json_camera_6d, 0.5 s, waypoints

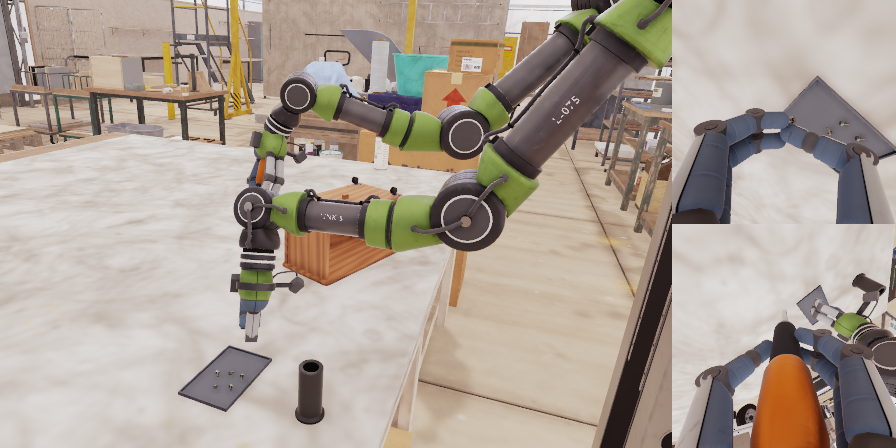R -161 -53 1011, -20 97 -11, 60 3 -80, 19, tips 0 -18 144, 12 19 146, -12 17 146. L -161 196 897, -20 80 57, 14 60 -79, 0, tips 0 5 128, 12 -4 130, -12 -4 130. Base. Camera 565, 4 -93 -35
{"right": {"position": [-0.161, -0.053, 1.011], "rotation": [0.775, 0.230, 0.589, 0.599, 0.031, -0.800], "gripper": 0.019, "thumb": [0.000, -0.018, 0.144], "index": [0.012, 0.019, 0.146], "middle": [-0.012, 0.017, 0.146]}, "left": {"position": [-0.161, 0.196, 0.897], "rotation": [0.971, 0.076, 0.225, 0.135, 0.601, -0.788], "gripper": 0.000, "thumb": [0.000, 0.005, 0.128], "index": [0.012, -0.004, 0.130], "middle": [-0.012, -0.004, 0.130]}, "base": [0.000, 0.000, 0.000]}

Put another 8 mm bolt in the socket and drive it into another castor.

{"right": {"position": [-0.161, -0.054, 1.009], "rotation": [0.775, 0.230, 0.589, 0.599, 0.032, -0.800], "gripper": 0.004, "thumb": [0.000, 0.002, 0.136], "index": [0.012, 0.002, 0.140], "middle": [-0.012, 0.000, 0.139]}, "left": {"position": [-0.162, 0.160, 0.911], "rotation": [0.811, -0.230, 0.538, 0.324, 0.942, -0.086], "gripper": 0.000, "thumb": [0.000, 0.003, 0.126], "index": [0.012, -0.003, 0.129], "middle": [-0.012, -0.003, 0.129]}, "base": [0.000, 0.000, 0.000]}
